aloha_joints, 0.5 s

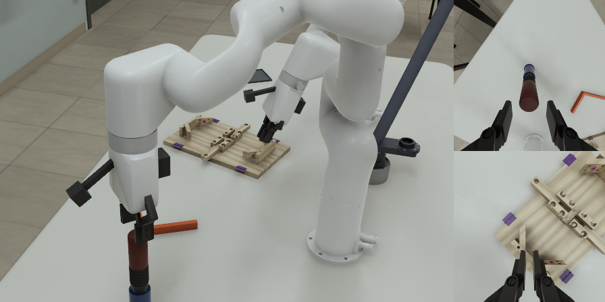R joints -15 -20 83 155 23 13 22, 282 18 93, 33 17 -93, 45 -90 0, 11. L joints -19 2 -29 109 1 69 -4, 386 688 263, 0 0 -100, 70 -72 0, 52. Camera 65 1464 896, 19 -84 -51, -97 -24 4
[-0.331, 0.032, -0.510, 1.908, 0.019, 1.208, -0.078, 0.59, -0.256, -0.347, 1.441, 2.699, 0.395, 0.219, 0.391, 0.12]

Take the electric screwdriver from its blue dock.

[-0.337, 0.064, -0.511, 1.994, 0.038, 1.091, -0.096, 0.59, -0.255, -0.347, 1.440, 2.699, 0.395, 0.219, 0.391, 0.12]
